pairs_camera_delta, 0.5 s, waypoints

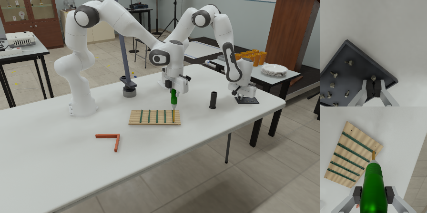R 79 -76 1306, 0 87 49, 55 41 -73, 36. L 572 -66 1681, -1 87 50, -67 -37 64, 2. Camera 786, 0 -87 -49

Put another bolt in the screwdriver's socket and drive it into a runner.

R: position x=-1 y=+4 z=+3 rotation rx=+0.2 ry=+0.6 rz=+0.2 grip=-36 | L: rotation rx=-0.1 ry=-0.7 rz=-0.5 grip=-2
